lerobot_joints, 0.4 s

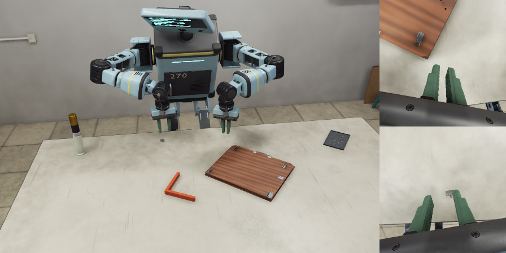R joints 129 36 -106 111 92 -77 64, 468 -146 88, 0 0 -100, 18 -98 0, 34. L joints 123 32 -97 95 -88 85 39, 533 145 98, -1 1 -100, -41 -91 -1, 12. Torso joints 357. Base. Camera 1942 -115 995, -85 5 -52, 8 100 -3
{"right_j1.pos": 128.8, "right_j2.pos": 36.2, "right_j3.pos": -105.8, "right_j4.pos": 111.1, "right_j5.pos": 92.4, "right_j6.pos": -77.4, "right_j7.pos": 63.7, "right_grip.pos": 31, "left_j1.pos": 122.9, "left_j2.pos": 32.0, "left_j3.pos": -97.1, "left_j4.pos": 95.4, "left_j5.pos": -88.4, "left_j6.pos": 84.7, "left_j7.pos": 38.7, "left_grip.pos": 11, "t1.pos": 357.2, "forward.pos": 0.0, "left.pos": 0.0, "turn_left.pos": 0.0}

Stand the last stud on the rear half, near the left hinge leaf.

{"right_j1.pos": 128.8, "right_j2.pos": 35.8, "right_j3.pos": -105.8, "right_j4.pos": 110.6, "right_j5.pos": 92.5, "right_j6.pos": -77.5, "right_j7.pos": 63.5, "right_grip.pos": 31, "left_j1.pos": 122.8, "left_j2.pos": 32.1, "left_j3.pos": -97.1, "left_j4.pos": 94.9, "left_j5.pos": -88.4, "left_j6.pos": 84.6, "left_j7.pos": 38.2, "left_grip.pos": 11, "t1.pos": 357.1, "forward.pos": -31.6, "left.pos": -22.6, "turn_left.pos": 0.0}
